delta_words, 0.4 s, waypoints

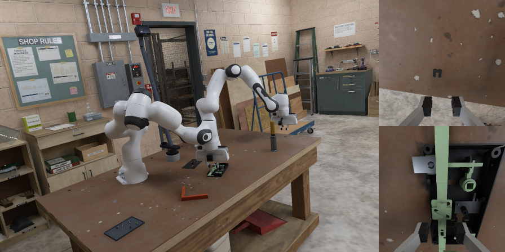R 65 600 1563, -1 100 -1, 92 1 -38, 38. L 685 577 2122, -1 100 0, -83 -1 56, 29. Camera 643, -3 21 98, 99 13 0

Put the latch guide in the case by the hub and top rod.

R right 0 L right 6 down 54 near 10 cw 6
